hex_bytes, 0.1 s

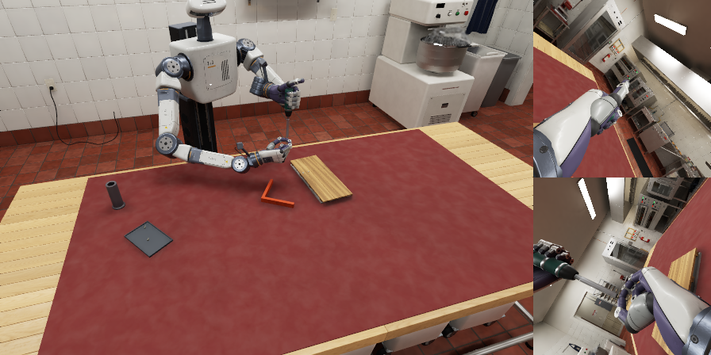R 86 655 1157, 63 -37 68, 72 -5 -69, 0, tips 19 41 106, 20 53 108, 7 45 63, -10 43 56, -22 42 51. L 84 455 1089, 5 -3 -100, -100 5 -5, 0, tips 66 -95 79, 22 -45 77, 5 -42 76, -11 -40 76, -29 -46 77. Base. Camera 833, 0 59 81, 100 0 0

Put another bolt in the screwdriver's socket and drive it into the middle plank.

800800800800800800FE8800800800800800800800800800800800800800800800800800800800800800FFF800800800800800800800800800800800800800800800800800800
